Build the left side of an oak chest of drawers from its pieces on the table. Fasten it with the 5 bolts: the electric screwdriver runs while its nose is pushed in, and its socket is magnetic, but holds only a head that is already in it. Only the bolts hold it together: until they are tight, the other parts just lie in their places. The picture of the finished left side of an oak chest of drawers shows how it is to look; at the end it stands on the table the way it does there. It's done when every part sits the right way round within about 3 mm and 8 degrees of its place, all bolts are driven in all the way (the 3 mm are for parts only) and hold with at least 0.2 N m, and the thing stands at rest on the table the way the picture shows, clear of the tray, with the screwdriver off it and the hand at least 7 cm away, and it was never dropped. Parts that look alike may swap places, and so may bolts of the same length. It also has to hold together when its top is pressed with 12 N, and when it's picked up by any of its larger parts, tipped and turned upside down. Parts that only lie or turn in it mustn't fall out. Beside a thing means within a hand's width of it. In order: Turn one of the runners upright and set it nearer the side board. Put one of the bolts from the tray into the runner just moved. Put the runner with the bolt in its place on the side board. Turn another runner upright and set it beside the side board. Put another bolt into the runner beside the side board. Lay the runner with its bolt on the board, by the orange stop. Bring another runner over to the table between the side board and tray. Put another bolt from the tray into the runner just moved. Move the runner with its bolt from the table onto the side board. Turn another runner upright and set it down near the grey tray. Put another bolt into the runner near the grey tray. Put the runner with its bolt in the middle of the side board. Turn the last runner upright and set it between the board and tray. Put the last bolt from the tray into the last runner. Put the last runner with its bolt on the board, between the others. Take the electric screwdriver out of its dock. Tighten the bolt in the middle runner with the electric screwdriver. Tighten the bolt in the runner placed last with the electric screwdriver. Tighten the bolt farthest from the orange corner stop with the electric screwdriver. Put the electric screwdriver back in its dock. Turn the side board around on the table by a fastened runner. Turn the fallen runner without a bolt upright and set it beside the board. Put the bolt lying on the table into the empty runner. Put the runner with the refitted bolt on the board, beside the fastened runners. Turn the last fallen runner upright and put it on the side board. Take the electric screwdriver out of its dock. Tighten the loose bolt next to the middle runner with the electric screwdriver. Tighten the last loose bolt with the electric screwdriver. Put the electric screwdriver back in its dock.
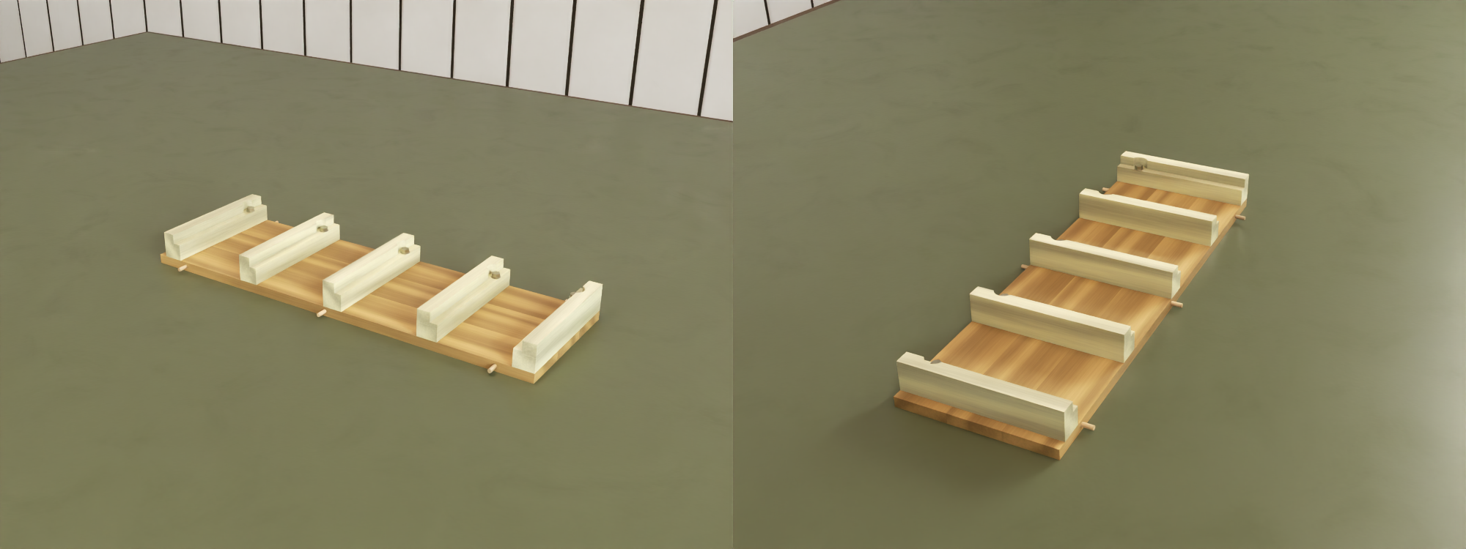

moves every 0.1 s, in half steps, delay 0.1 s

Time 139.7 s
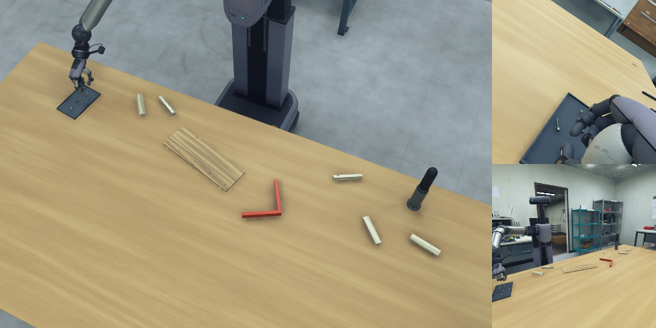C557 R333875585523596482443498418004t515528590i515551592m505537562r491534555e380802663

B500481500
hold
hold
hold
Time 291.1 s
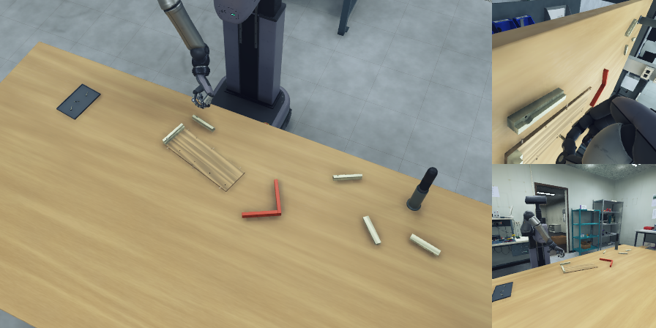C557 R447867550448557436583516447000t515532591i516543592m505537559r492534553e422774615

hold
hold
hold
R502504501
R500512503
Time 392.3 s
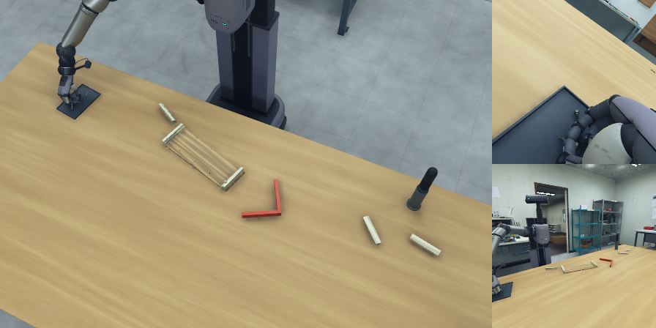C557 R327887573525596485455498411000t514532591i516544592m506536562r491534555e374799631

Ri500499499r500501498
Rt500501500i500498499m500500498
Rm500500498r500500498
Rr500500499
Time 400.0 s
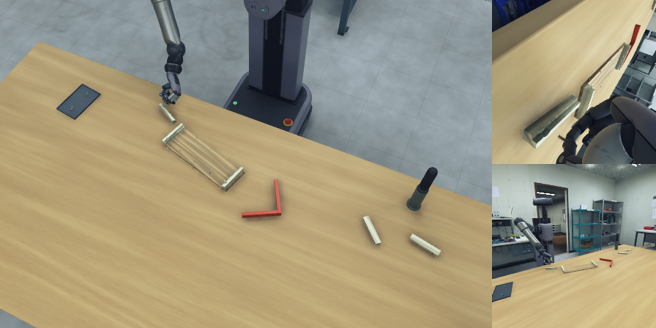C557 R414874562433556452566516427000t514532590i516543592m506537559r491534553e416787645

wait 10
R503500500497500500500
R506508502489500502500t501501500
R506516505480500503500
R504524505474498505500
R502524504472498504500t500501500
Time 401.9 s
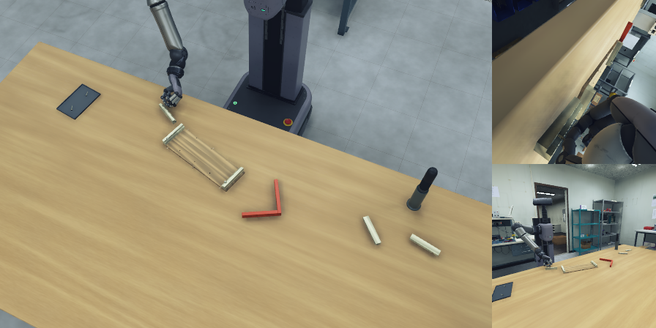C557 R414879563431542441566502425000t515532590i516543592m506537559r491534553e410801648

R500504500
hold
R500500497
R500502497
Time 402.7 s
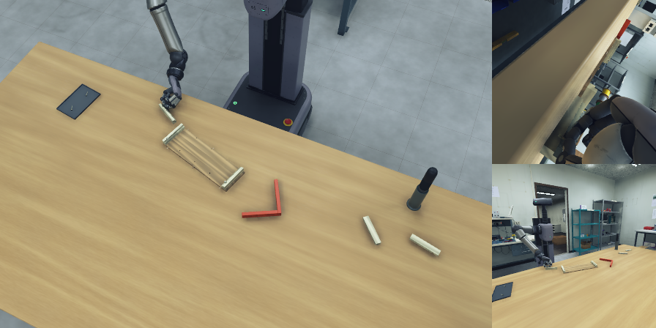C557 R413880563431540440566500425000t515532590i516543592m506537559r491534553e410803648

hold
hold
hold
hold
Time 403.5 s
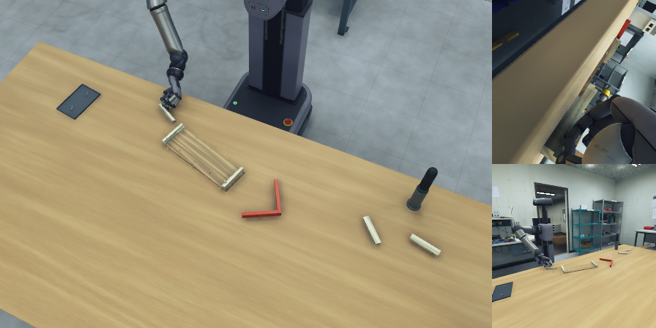C557 R413880563431540440566500425000t515532590i516543592m506537559r491534553e410803648

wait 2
R502496501
R503494502499500502500
R503490502496500502500
R503490502493500502500
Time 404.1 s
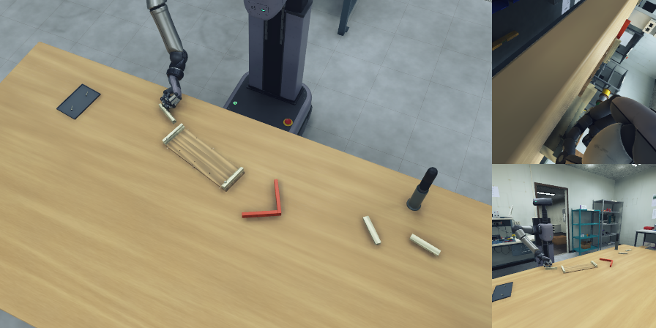C557 R413879563431540439566500425000t515532590i516543592m506537559r491534553e410802649

R502488501493500502500
R498490499490500503500
R497494498490500503500
R497498498
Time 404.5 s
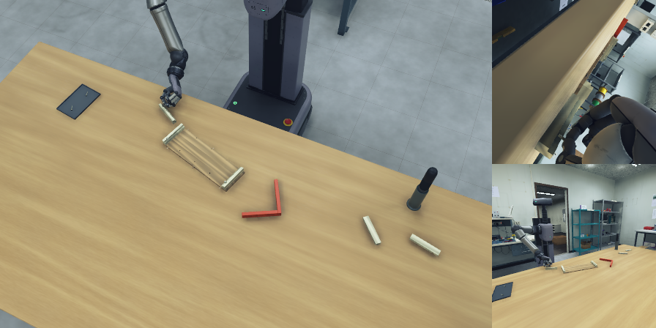C557 R413878563431536438566498425000t515532590i516543592m506537559r491534553e410803649

R497500498493500502500
hold
R500502497
hold
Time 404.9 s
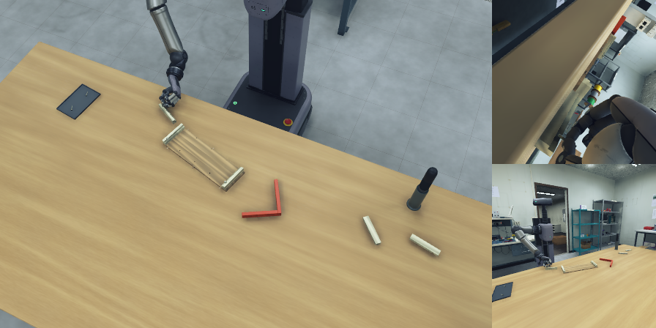C557 R412878563430534436566496425000t515532590i516543592m506537559r491534553e409805649

hold
hold
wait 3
Rt499501499
hold
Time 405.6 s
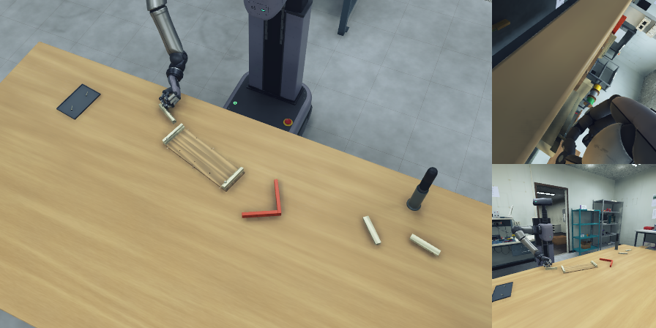C557 R412878562430533436566496425000t515532590i516543592m506537559r491534553e410805649

hold
hold
hold
Rt500501500
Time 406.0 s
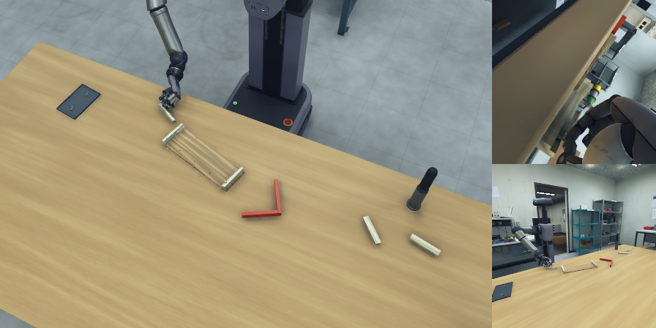C557 R412878562430533436566496425000t514532590i516543592m506537559r491534553e410805649

hold
hold
R502500501
R502504504
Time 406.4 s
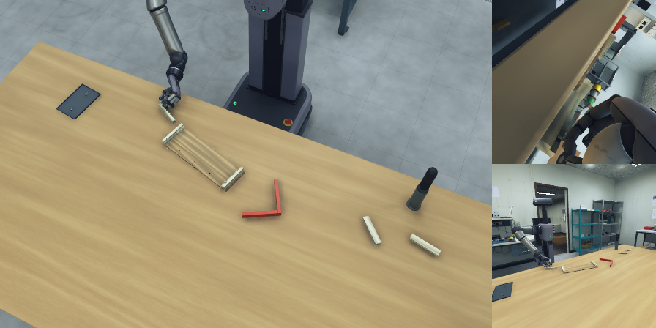C557 R412878562430533436566496425000t514532590i516543592m506537559r491534553e410805649

R502506504
hold
R502502501
hold
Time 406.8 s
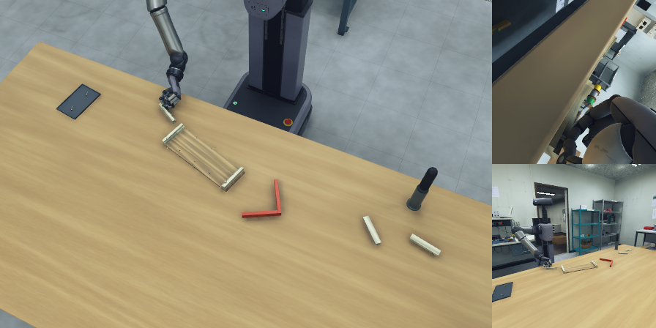C557 R412879563430533436566496425000t514532590i516543592m506537559r491534553e410805649

hold
hold
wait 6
R503500500
hold
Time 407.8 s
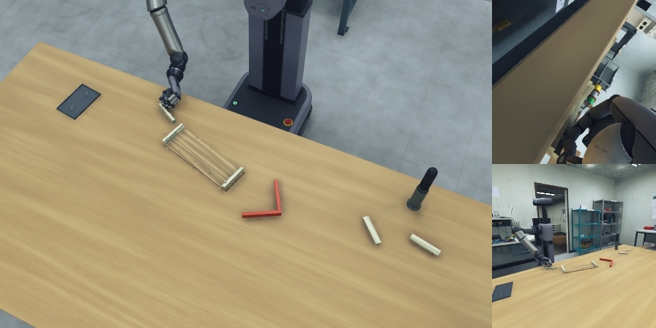C557 R412879563430533436566496425000t514532590i516543592m506537559r491534553e410805649

Rt500501500i500499500
Rt500498500i500501500
Rt500497500i500503500
R502500501t500495500i499505500
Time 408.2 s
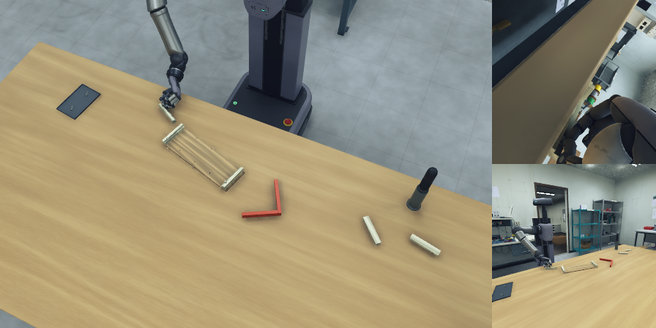C557 R412879563430533436566496425000t514531590i516544592m506537559r491534553e410806648

Rt500497500i499507500m500500501r500500501
Rt500499500m500500502r500500502
hold
R501496498m500500502
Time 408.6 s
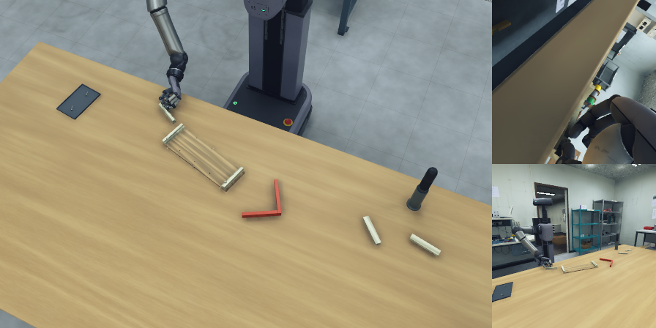C557 R412880563430533436566496425003t514528590i515550592m506536560r491534554e410806648

R503488500503500500500r500500501
R504480498508500499500
R506478499522500497500e502460507
R507478500534500495500
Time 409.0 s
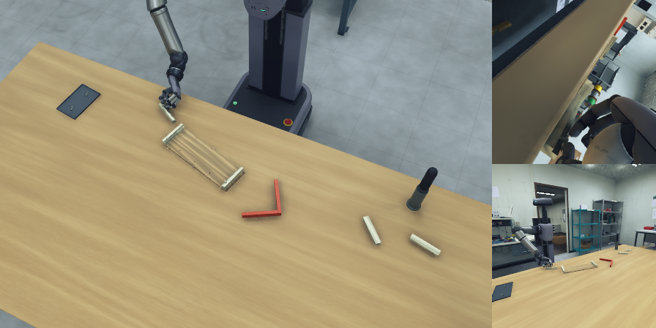C557 R413878563431535437566497425003t514528590i515551592m506536562r491534555e410803649

R508476499540500493500
R508476499539502492500
R507478500535502494500
R504484501526502495500
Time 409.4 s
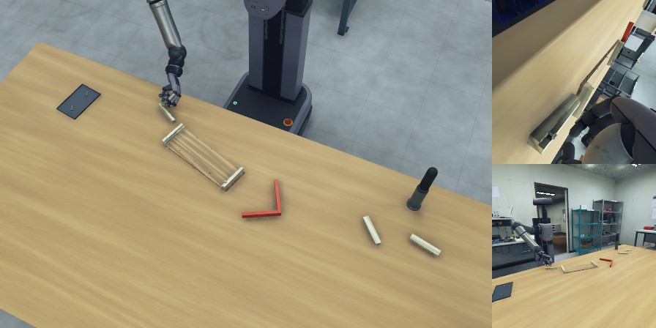C557 R414875562432552448566512426003t514528590i515551592m506536562r491534555e413791647

hold
R502494501
R502496501503500500500
hold
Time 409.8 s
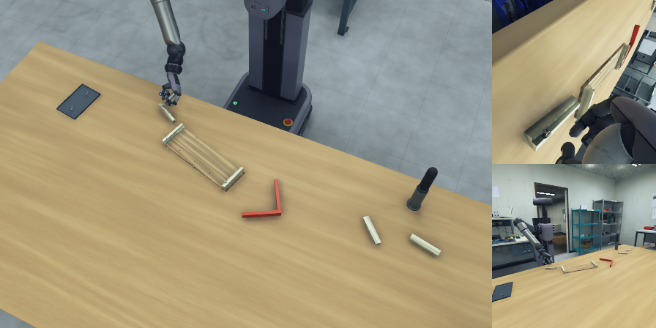C557 R414874563433556452566516427003t514528590i515551592m506536562r491534555e415787645

hold
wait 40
Rt501499501i500502501m499500501
Rt500490509i499513506m499502507r500499504
Rt500468513i497534507m498520528r499505523
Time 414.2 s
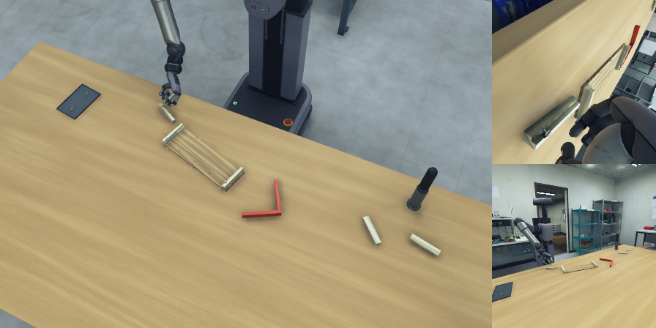C557 R414874563433556452566516427007t515526593i515554594m505537564r491534556e416787645

Rt499451504i499545502m498552534r498536541
Rt498454492i502540494m499564521r498569530
Rt498469486i504525492m500557501r499571508
Rt499485489i503514492
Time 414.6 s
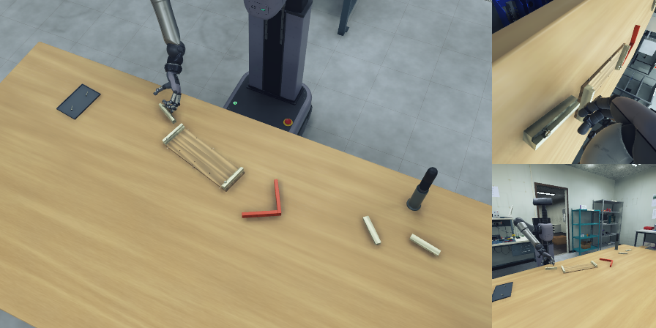C557 R414874563433556452566516427081t513478597i515600595m503590598r490581598e416787645

Rt500494494i502507496
Rm500503498r500505497
hold
hold
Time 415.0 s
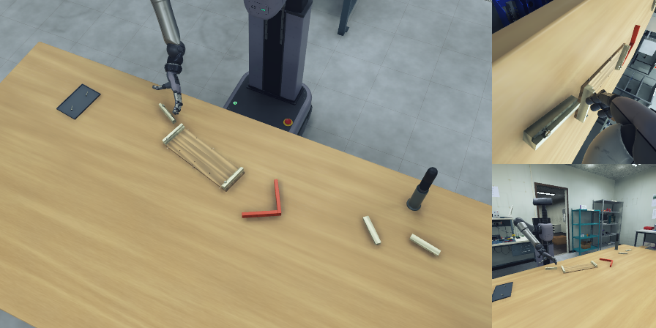C557 R414874563433556452566516427081t513469589i517610590m503610591r489611588e416787645

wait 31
R503496500501502498500t500504504i501494505m500494505r500494505
R502488501502508497500t500511509i501488509m500488509r500488509
R500478503506516492500t500511509i500488509m500488509r500488509
R498472509507524488500t500509506i500488508m500488508r500488508
R498468516510534483500t500505503i500489507m500488506r500488507
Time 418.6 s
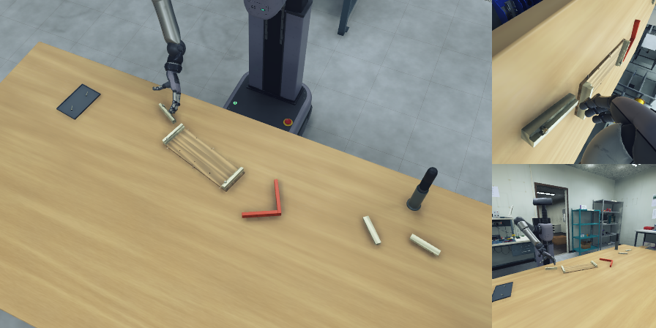C557 R413872563432560458562515423081t513480598i518597600m503598601r489598598e418783644

R496470525511542476500t500503502i500488506m500488505r500488504e535446496
R496472532512550471500t500505502i500487503m500488502r500488502
R492476537510556467500t500506504i500488502m500490501r500489500
R492478541508558466500t500508504i500488500m500488500r500487500e535452504
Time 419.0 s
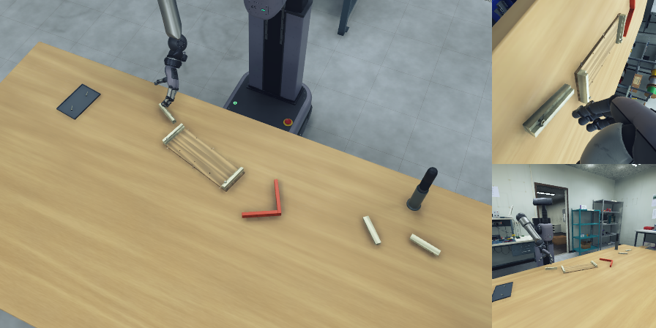C557 R412868569434572479542513410081t513486601i518581605m504583605r490583602e424774643

R489482544506558465500t500510503i500489500m500488500r500487500
R489484544505558464500t500512502i500489500m500488500r500487500
R488488546500558463500t500513501i500488500m500488500r500488500
R488490546498560463500t500510500i500490500m500489500r500495500e504480525
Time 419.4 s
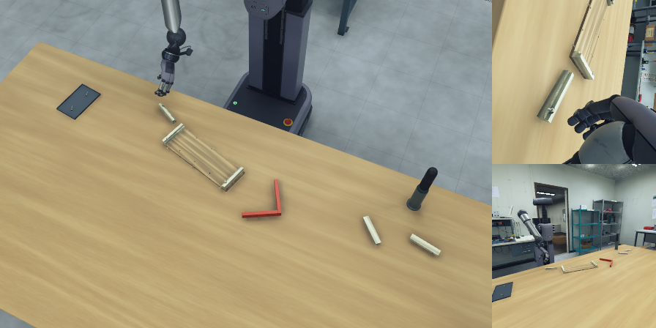C557 R410867577447585501513509401056t513499605i518567606m504568605r490567602e428768645

R488494549494560465500t500508499i500495500m500495500r500495500
R487498550491560466500t500510500i500497500m500497500
R487500550488558466500t500511500
R488504549485558466500t500501500i500498500
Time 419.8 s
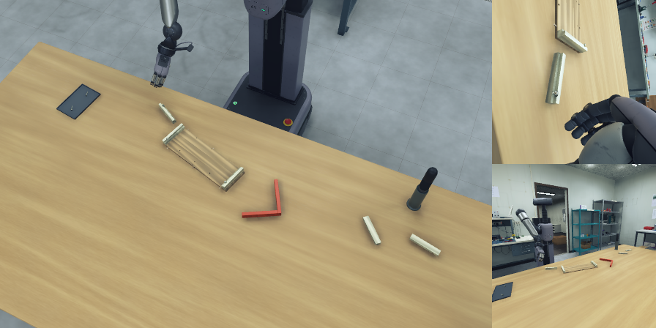C557 R409867586468594511481505402039t513511605i518561606m504562605r490562602e426767652

R490506547484556468500t500507499i500495499m500496499
R492508544482554471500t501517497i500490498m500494499
R492510541481550476500t502528493i499485496m500492498
R494512535483544480500t500498501i500505501m500503501
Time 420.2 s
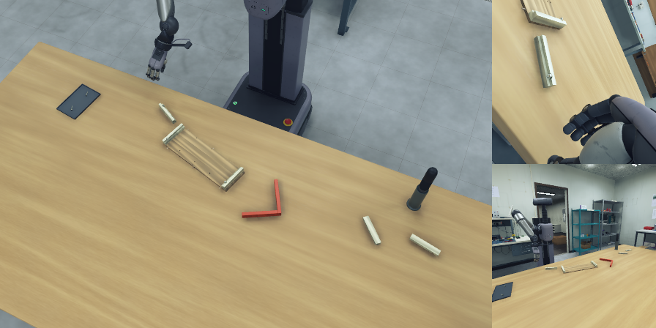C557 R408869594488599508453501412015t514526602i517551604m504556604r490562602e420770661

R494514528485538484500t499491502m500505501
R496516522485532486500
R498514516487526490500
R499512512490518493500
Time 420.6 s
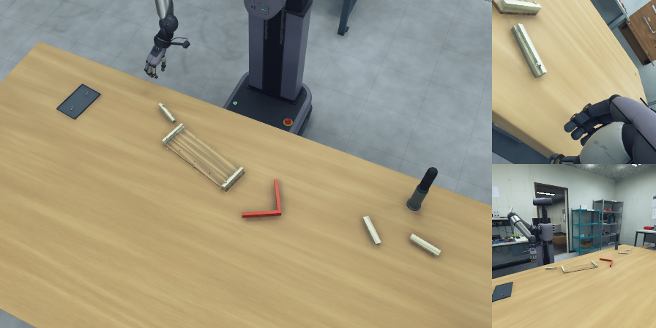C557 R407871598497600501436499423030t513518604i518561606m504561605r490562602e415775668

R501508506495510496500
hold
hold
hold
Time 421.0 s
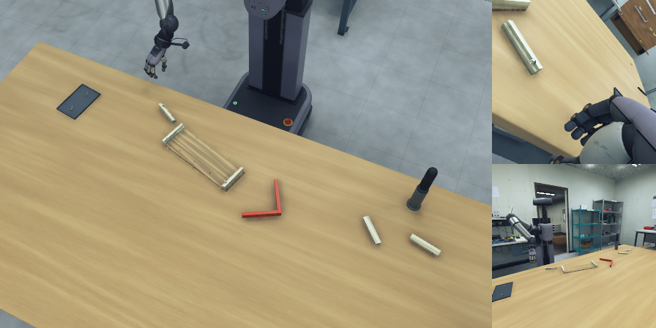C557 R407873599499600499433498426031t513518604i518561606m504561605r490562602e414777669

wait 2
B501501500
B507505500
B517513500
B529523500
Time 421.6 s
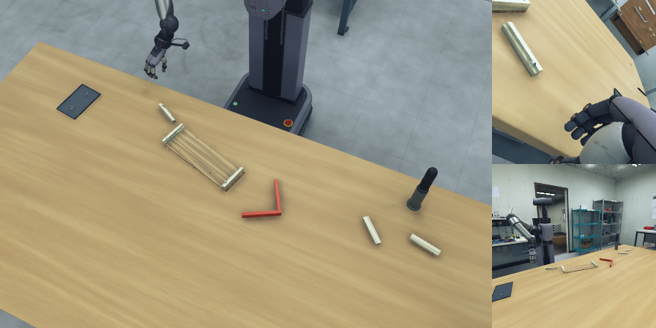C557 R408872596499600498433498426031t513518604i518561606m504561605r490562602e415777665

B538530499
B543534499
B545535500
B542533500
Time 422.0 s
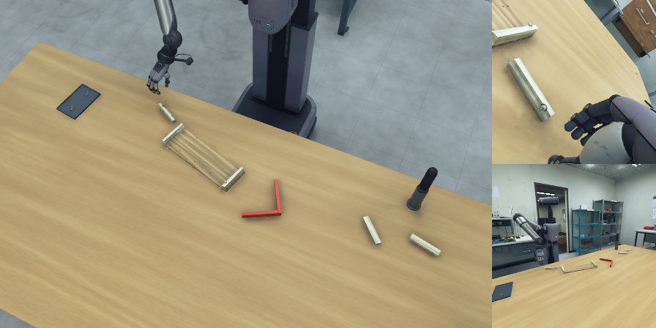C557 R414873570499600499433498426031t513518604i518561606m504561605r490562602e420777643

B536528499
B526521500
B514511500
hold
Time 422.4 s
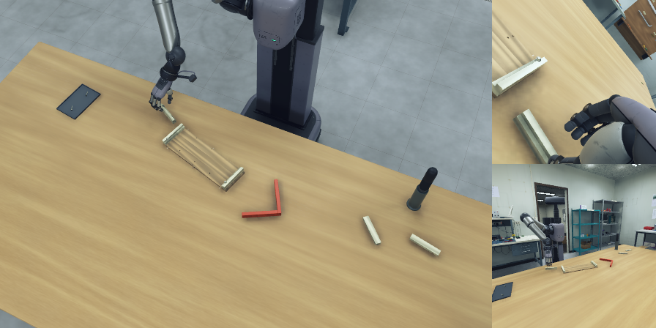C557 R416873557499600499433499426031t513518604i518561606m504561605r490562602e423777629

hold
hold
hold
hold
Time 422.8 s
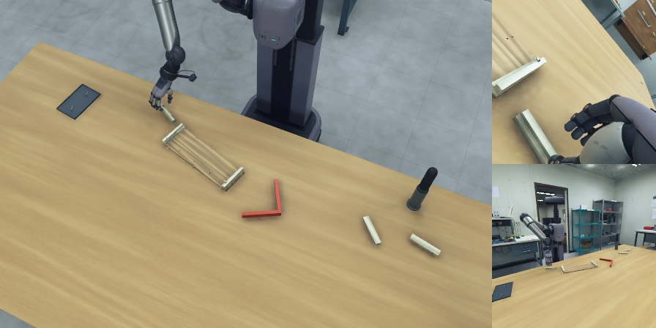C557 R416873559499600499433498426031t513518604i518561606m504561605r490562602e423777629

hold
hold
hold
hold
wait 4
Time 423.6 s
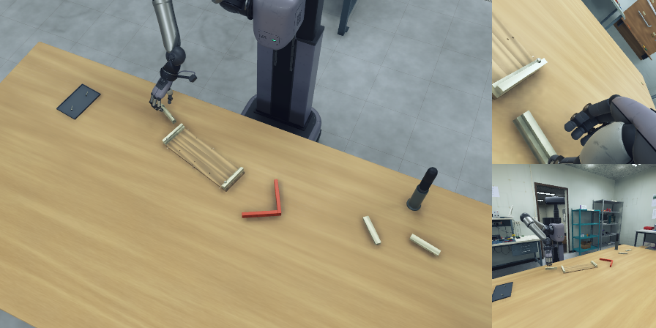C557 R416873559499600499433498426031t513518604i518561606m504561605r490562602e423777629

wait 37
R503502500
R502514501
R500528500
R500540500
R500546500
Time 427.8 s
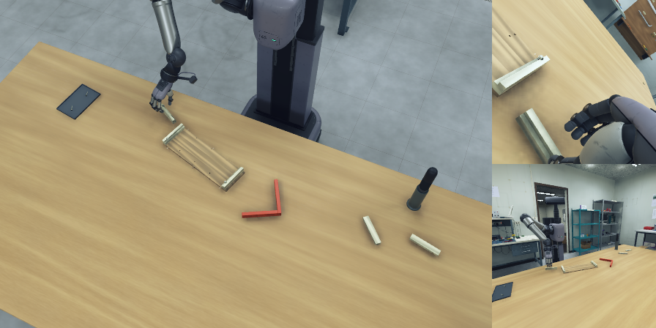C557 R416876559499600499433499426031t513518604i518561606m504561605r490562602e422780628

R502544501
R502534501
R502522501
hold
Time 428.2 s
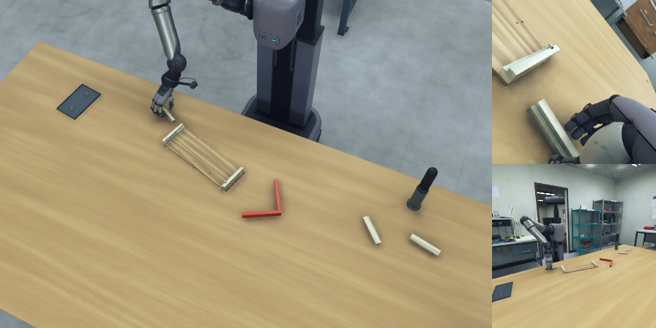C557 R416883559499600499432499426031t513518604i518561606m504561605r490562602e420784626

hold
Rt500504500i500495500m500496500r500496500
Rt500505500i500494500m500495500r500495500
Rt500505500i500494500m500495500
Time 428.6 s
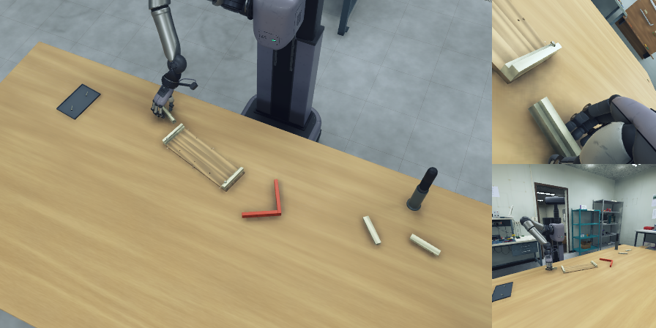C557 R416883559499600499433498426025t513520604i518557606m504558605r490559602e420785626

Rt500504500i500494500m500495500r500495500
Rt500504500i500494500m500495500r500496500
Ri500494500m500495500r500496500
Rt500504500i500493500m500495500r500495500
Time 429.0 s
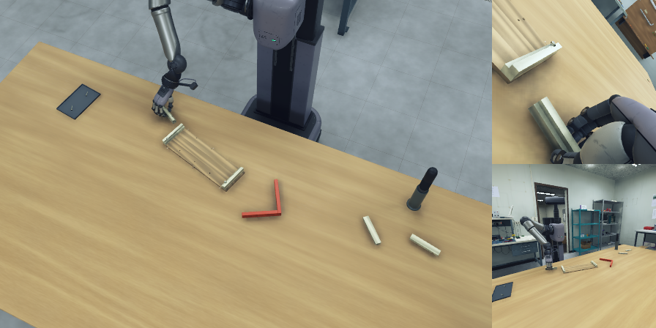C557 R416883559499600499433498426015t513524604i518551606m504552605r490554602e420785626

Rt500499500i500498499m500495500
Rm500495500r500495500
Rm500495500r500495500
Rt500502500i500499500m500499500r500495500
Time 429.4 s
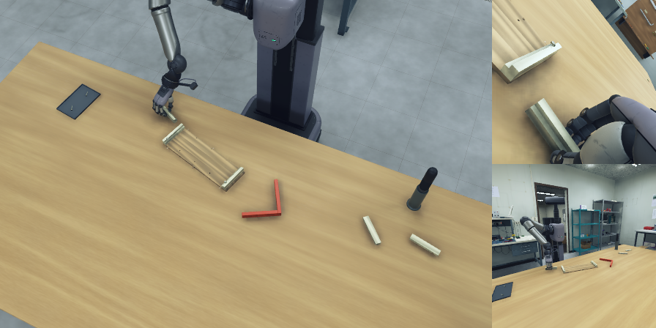C557 R416883559499600499433498426013t513523605i518550605m504547606r490548602e420785626

Rt500507499i500496499m500499499r500494500
Rt501512497i500494498m500499498r500496500
Rt501514496i500493498m500497498r500498499
Rt501513496r500497499
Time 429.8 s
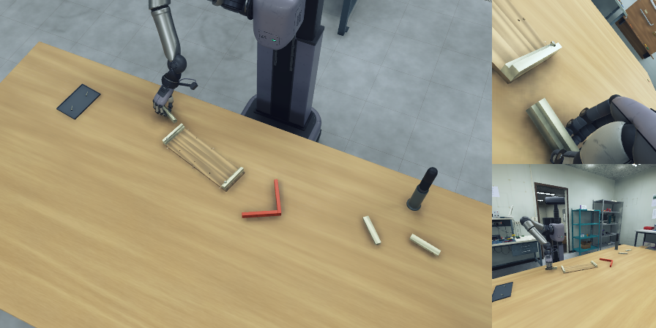C557 R416883559499600499433499426011t513525605i518549605m504547605r489544603e420785626

Ri499493498
Rt500511497r501498499
Rr501497499
hold
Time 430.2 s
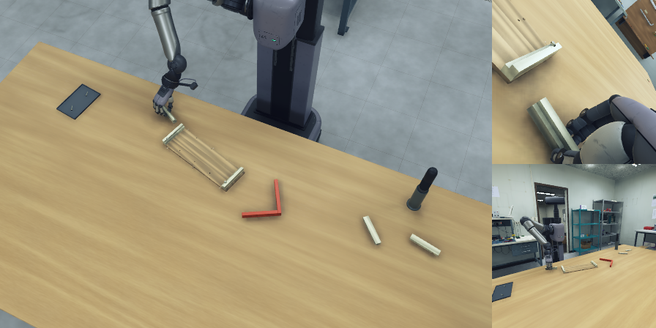C557 R416883559499600499433498426011t513525604i517549606m503547605r490544602e420785626

Rr500498499
Rr500497499
hold
hold
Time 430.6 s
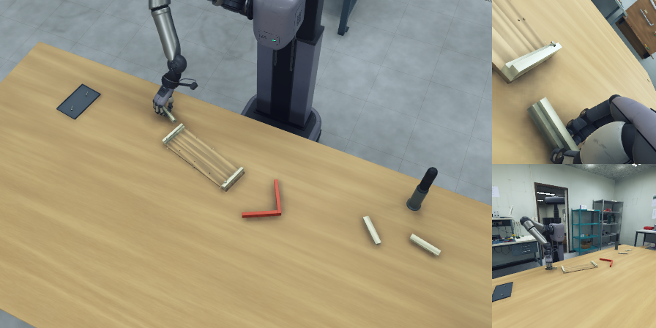C557 R416883559499600499433498426011t513525604i517549606m503547605r489544603e420785626

hold
hold
Rt499512496m500498499
hold
